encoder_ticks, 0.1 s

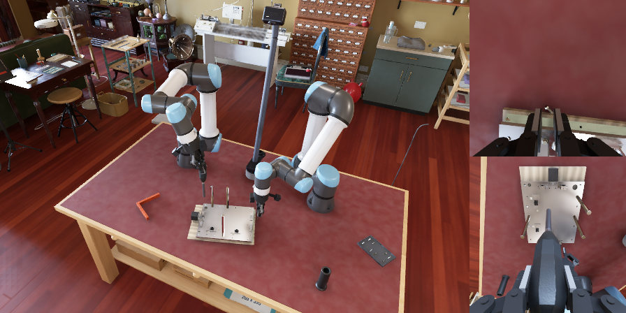R joints 17 1 86 86 71 -93, 468 -72 384, -11 31 -94, -94 -34 -1, 32. L joints 24 -3 140 136 90 -39, 316 157 60, -1 0 -100, 89 46 -1, 13. Camera 1371 488 1252, -72 -33 -61, -42 91 2
2241,2056,3024,3021,2851,990,32,2322,2013,3639,3591,3068,1607,13

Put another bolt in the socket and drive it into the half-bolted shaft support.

2241,2055,3023,3020,2850,990,22,2323,2032,3649,3622,3068,1579,13
